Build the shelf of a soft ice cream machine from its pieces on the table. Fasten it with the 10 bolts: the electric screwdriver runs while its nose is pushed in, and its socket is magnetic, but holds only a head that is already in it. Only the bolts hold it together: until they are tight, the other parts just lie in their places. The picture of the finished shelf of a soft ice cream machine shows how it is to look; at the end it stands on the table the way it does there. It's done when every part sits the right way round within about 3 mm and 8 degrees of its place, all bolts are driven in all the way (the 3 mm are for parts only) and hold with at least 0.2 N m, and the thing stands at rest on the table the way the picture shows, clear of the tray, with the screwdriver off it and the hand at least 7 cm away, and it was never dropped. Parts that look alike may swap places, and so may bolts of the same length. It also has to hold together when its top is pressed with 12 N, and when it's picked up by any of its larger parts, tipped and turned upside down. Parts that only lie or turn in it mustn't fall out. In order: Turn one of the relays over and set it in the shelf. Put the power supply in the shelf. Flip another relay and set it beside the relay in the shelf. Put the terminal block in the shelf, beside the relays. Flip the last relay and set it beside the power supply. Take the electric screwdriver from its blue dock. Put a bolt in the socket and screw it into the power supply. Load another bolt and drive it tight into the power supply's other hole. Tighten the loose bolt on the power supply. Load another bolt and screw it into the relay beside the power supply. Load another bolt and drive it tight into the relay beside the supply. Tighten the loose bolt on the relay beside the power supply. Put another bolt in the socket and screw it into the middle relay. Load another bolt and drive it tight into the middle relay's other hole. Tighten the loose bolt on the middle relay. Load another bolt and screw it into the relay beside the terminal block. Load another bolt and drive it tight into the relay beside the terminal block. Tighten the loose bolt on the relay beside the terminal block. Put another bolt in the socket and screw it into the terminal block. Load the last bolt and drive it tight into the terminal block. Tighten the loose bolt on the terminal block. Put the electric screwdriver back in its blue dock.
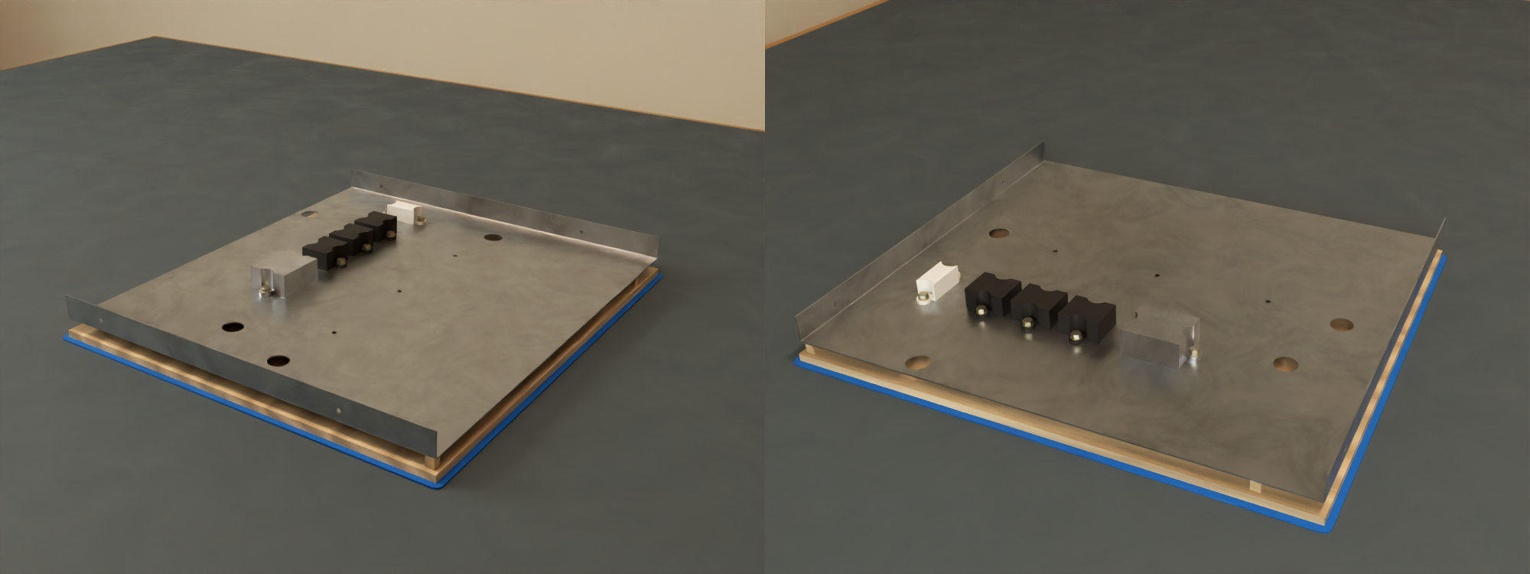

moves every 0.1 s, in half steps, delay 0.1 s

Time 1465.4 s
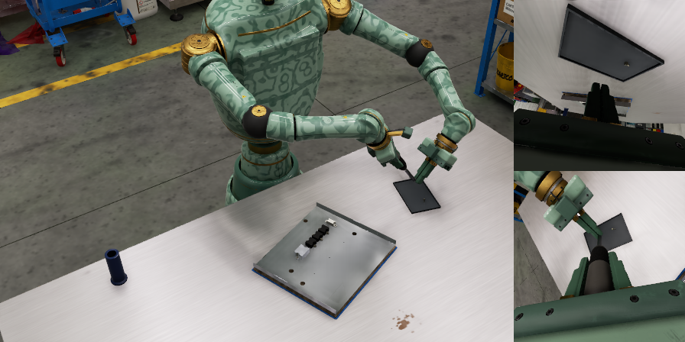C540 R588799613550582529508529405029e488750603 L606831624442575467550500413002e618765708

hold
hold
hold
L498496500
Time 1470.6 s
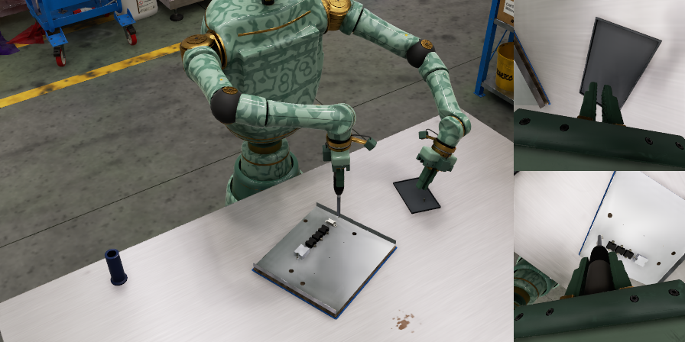C540 R542798591502600501499501400029e470729592 L610835622460589477583546532009e617761701

R500510502500500502500 L500498494534432502500
L500496494532432502500
L500498494530430502500
L502498494528430502500
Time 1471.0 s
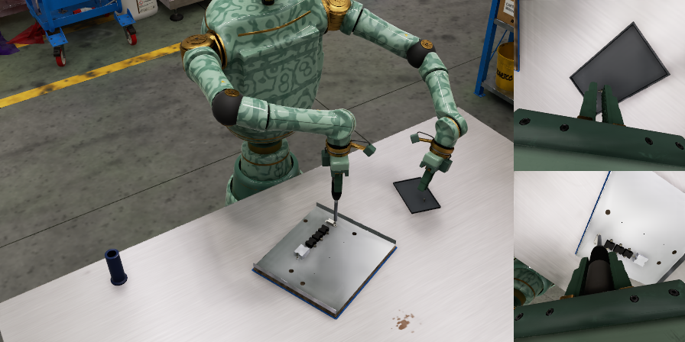C540 R541801590500600501499501400029e470730592 L610835620468593482553533578009e617760698

L502496494526430500500
L502496494526430498500
L500498494524428498500
L500500494522428497500
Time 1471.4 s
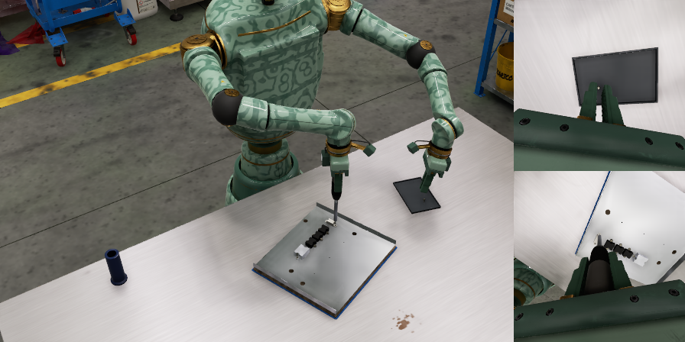C540 R541801590500600501499501400029e470730592 L611834619477596487504515599009e616759695

L501498492520428497500
L503498492518426495500
L502498494516426493500
L502500494514426493500
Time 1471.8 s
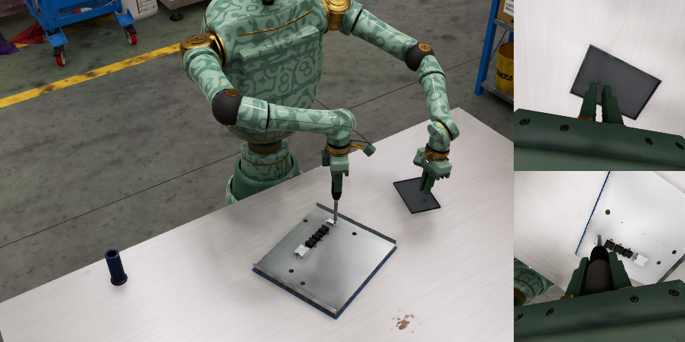C540 R541801590500600501499501400029e470730592 L611834617485599491450500587009e614758691

L502502494514428493500
L500504494512428493500
L500508494511426491500
L500514496509438491500
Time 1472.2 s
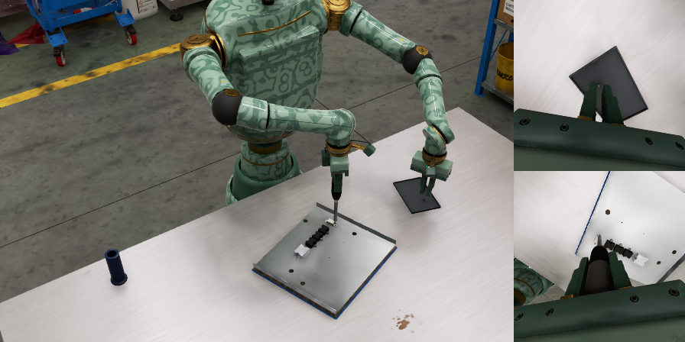C540 R541801590500600501499501400029e470730592 L612835615494600496412497547009e611759687

L500520498504460494500
L500518500500480496500
L500508500500494498500
hold
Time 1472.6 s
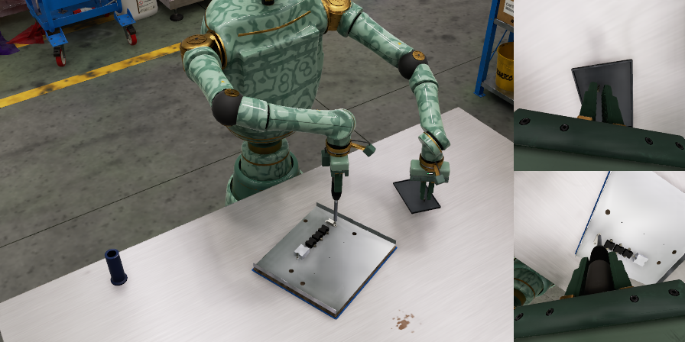C540 R541801590500600501499501400029e470730592 L612839615500600499401500515009e608761684

hold
hold
hold
hold
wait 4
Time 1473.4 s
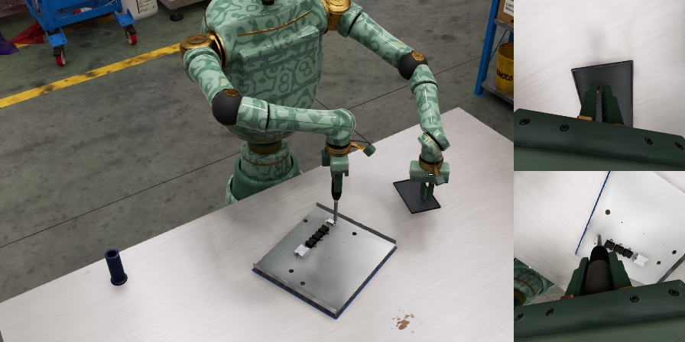C540 R541801590500600501499501400029e470730592 L612839615500600500401500515009e608761684

hold
hold
hold
hold
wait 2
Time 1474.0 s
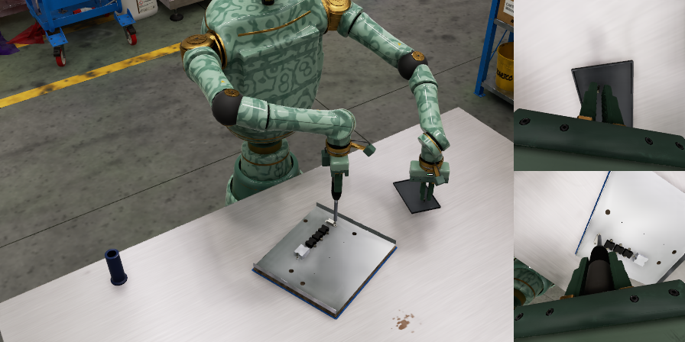C540 R541801590500600501499501400029e470730592 L612839615500600500401500515009e608761684

hold
hold
hold
hold
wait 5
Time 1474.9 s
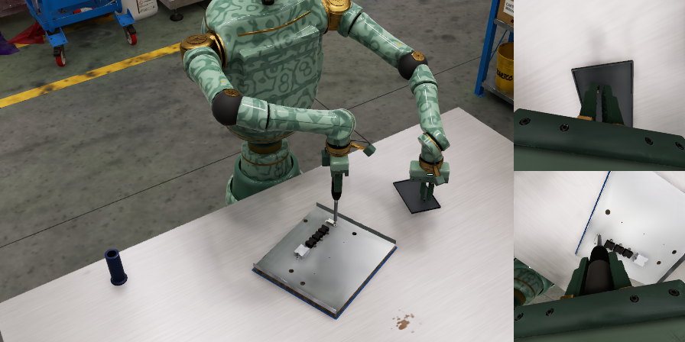C540 R541801590500600501499501400029e470730592 L612839615500600500401500515009e608761684

hold
hold
hold
hold
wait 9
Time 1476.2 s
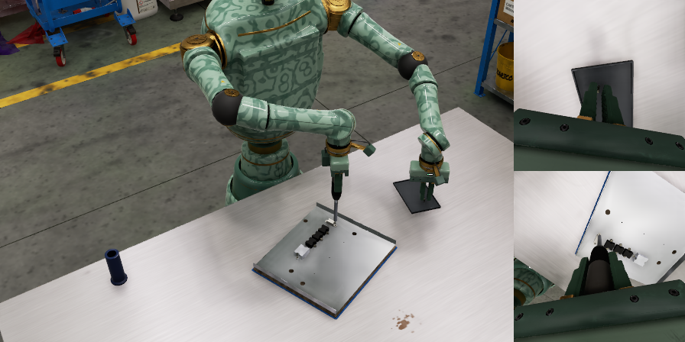C540 R541801590500600501499501400029e470730592 L612839615500600500401500515009e608761684

hold
hold
hold
hold
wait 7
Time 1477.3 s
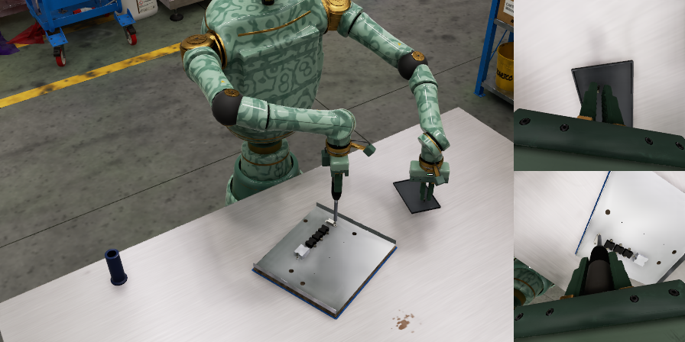C540 R541801590500600501499501400029e470730592 L612839615500600500401500515009e608761684

hold
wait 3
R500498500
R500502502
R500504502
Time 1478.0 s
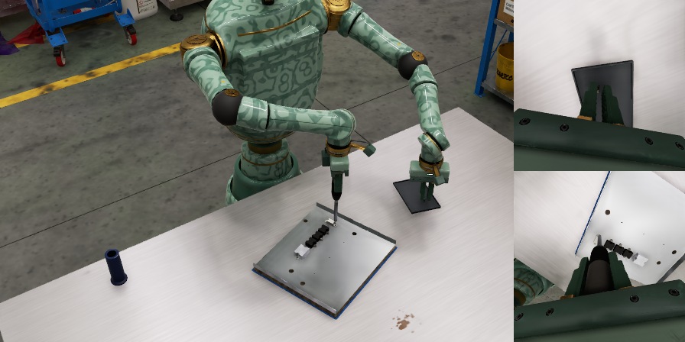C540 R541801590500600501499501400029e470730592 L612839615500600500401500515009e608761684

R500504502
R500504500
R500504500
R500504502
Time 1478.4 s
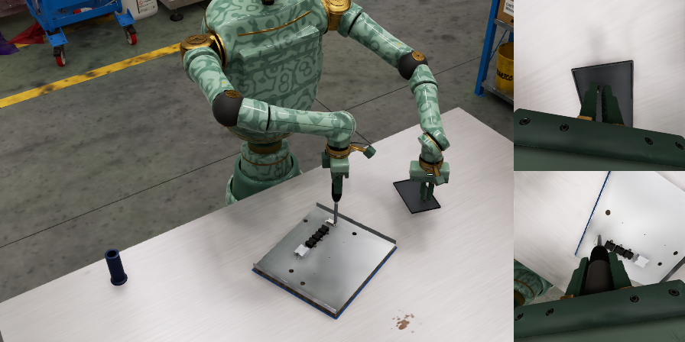C540 R541803590500600501499501400029e471731592 L612839615500600500401500515009e608761684

R500504502
R498504502
R498504500
R498502500
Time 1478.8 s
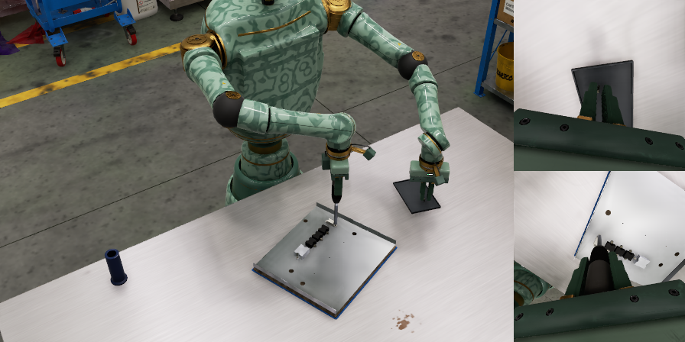C540 R541804590500600501499501400029e471732592 L612839615500600500401500515009e608761684

R498502502
R498502502
hold
R500498500
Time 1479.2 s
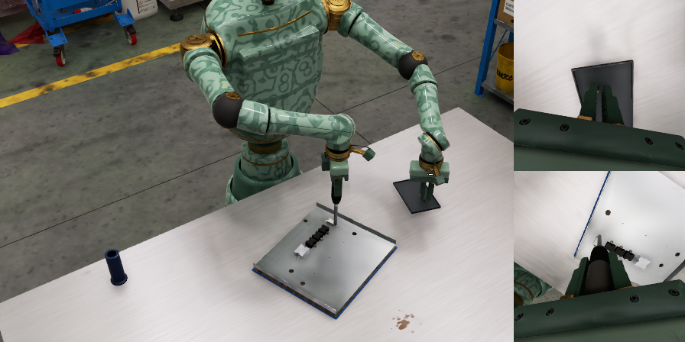C540 R541805590501600501499501400029e471733592 L612839615500600500401500515009e608761684

hold
hold
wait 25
R500504502
R500510502
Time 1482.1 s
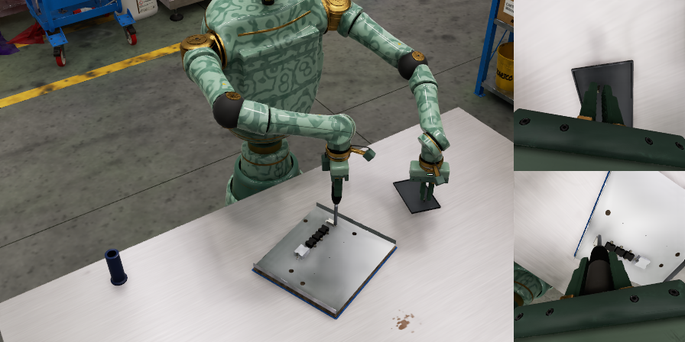C540 R541805590500600501499501400029e471733592 L612839615500600500401500515009e608761684

R500512502
R500510500
hold
hold
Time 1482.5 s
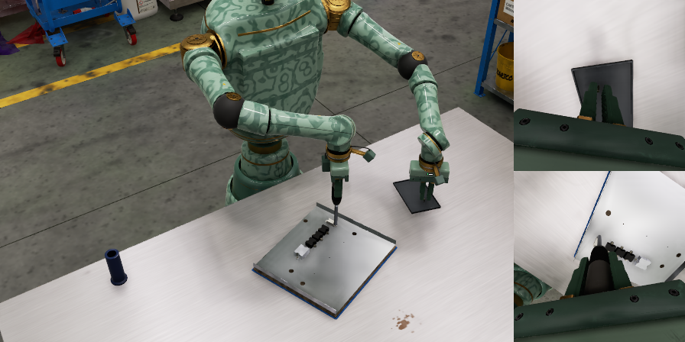C540 R541806590500600501499501400029e471733592 L612839615500600500401500515009e608761684

hold
hold
hold
hold
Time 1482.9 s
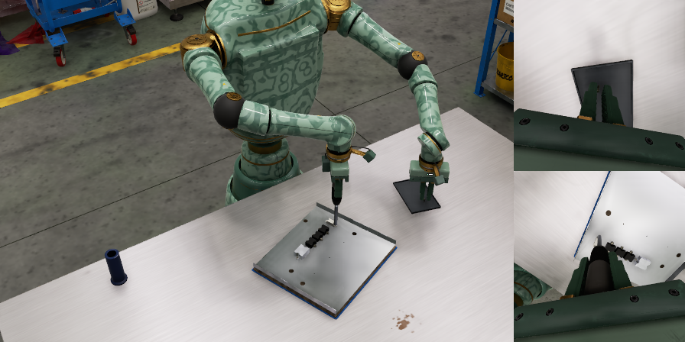C540 R541806590500600501499501400029e471733592 L612839615500600500401500515009e608761684

L500504500
L498510500
L498514500
L500516500500502500500
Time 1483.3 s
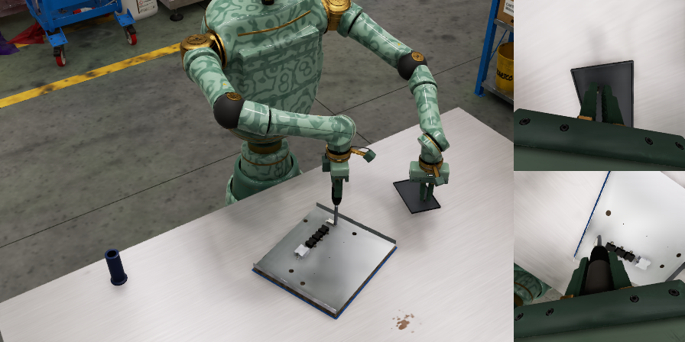C540 R541806590500600501499501400029e471733592 L612840615500600500401500515009e607762683

L500514498
L500510498
L500506500
L500506502
